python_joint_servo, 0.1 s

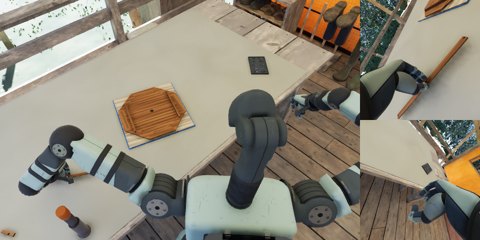R joints 147 59 41 115 52 -1 -47, 501 -288 152, 0 0 -100, 98 17 0, 17, tips 14 19 91, 14 60 91, 6 37 62, -8 34 55. L joints 151 51 -86 93 -60 -8 -48, 233 640 33, 0 0 -100, -98 -22 0, 5, tips 13 -29 105, 18 -46 105, 3 -45 106, -10 -40 102. Torso joints 599. Base. Camera -213 113 994, 61 7 -79, 6 -100 -4
right.servo_j([2.563, 1.027, 0.721, 2.001, 0.914, -0.017, -0.828])
right.gripper.move(0.017)
right.move_thumb(0.014, 0.019, 0.091)
right.move_index(0.014, 0.060, 0.091)
right.move_middle(0.006, 0.037, 0.062)
right.move_ring(-0.008, 0.034, 0.055)
left.servo_j([2.641, 0.884, -1.493, 1.631, -1.054, -0.138, -0.830])
left.gripper.move(0.005)
left.move_thumb(0.013, -0.029, 0.105)
left.move_index(0.018, -0.046, 0.105)
left.move_middle(0.003, -0.045, 0.106)
left.move_ring(-0.010, -0.040, 0.102)
torso.move(0.599)
base.move(0.000, 0.000, 0.000)

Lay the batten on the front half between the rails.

right.move_thumb(0.014, 0.018, 0.091)
right.move_ring(-0.008, 0.033, 0.056)
left.servo_j([2.645, 0.877, -1.498, 1.626, -1.058, -0.146, -0.821])
left.gripper.move(0.000)
left.move_thumb(0.013, -0.034, 0.103)
left.move_index(0.018, -0.044, 0.105)
left.move_middle(0.003, -0.043, 0.105)
